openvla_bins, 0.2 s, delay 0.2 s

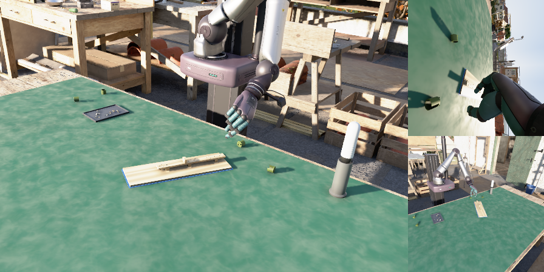R 79 -14 1228, -66 67 34, -2 44 -90, 21, tips 15 22 124, 15 71 125, 6 43 74, -10 40 66, -21 39 60. Base. Camera 604, 5 -89 -44

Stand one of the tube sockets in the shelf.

136 126 135 128 100 119 53 128 128 128 128 128 128 128 128 128 128 128 128 128 128 128 128 128 128
